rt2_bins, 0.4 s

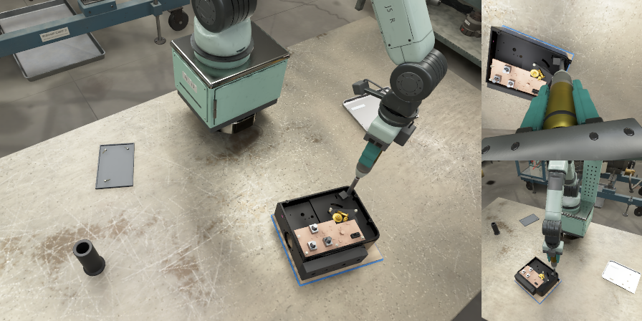R 454 65 227, 0 0 -100, -26 97 0, 33. Camera 662 -489 829, -46 40 -80, 57 82 8

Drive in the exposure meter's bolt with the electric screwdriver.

0 128 128 124 128 128 128 192
